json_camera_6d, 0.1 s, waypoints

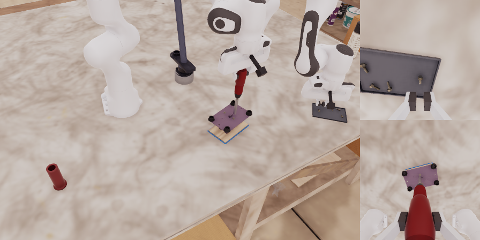R 226 -169 1096, 0 72 70, -88 34 -35, 37. L 648 -76 1367, 0 72 70, -99 -10 10, 11. Camera 1705, 0 -72 -70
{"right": {"position": [0.226, -0.169, 1.096], "rotation": [0.483, 0.608, -0.630, -0.876, 0.337, -0.345], "gripper": 0.037}, "left": {"position": [0.648, -0.076, 1.367], "rotation": [-0.136, 0.691, -0.710, -0.991, -0.095, 0.097], "gripper": 0.011}}

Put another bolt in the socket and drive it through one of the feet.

{"right": {"position": [0.225, -0.169, 1.096], "rotation": [0.475, 0.607, -0.638, -0.880, 0.336, -0.336], "gripper": 0.027}, "left": {"position": [0.646, -0.057, 1.385], "rotation": [-0.145, 0.691, -0.709, -0.989, -0.101, 0.103], "gripper": 0.011}}
